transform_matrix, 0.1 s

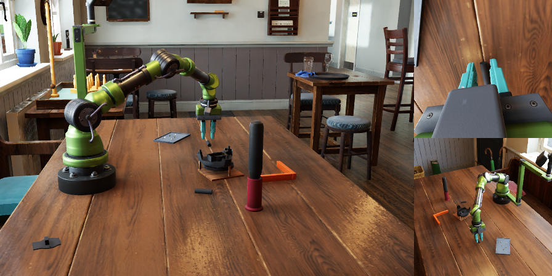R 417 411 36, -1 14 -99, 100 2 -1, 26. Camera 201 -1313 489, 12 96 -26, 99 -12 0
matrix: -0.021 1.000 -0.011 0.417 0.990 0.023 0.139 0.411 0.139 -0.008 -0.990 0.036; gripper: 0.026

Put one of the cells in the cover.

matrix: -0.030 1.000 -0.005 0.417 0.999 0.030 0.010 0.415 0.010 -0.005 -1.000 0.024
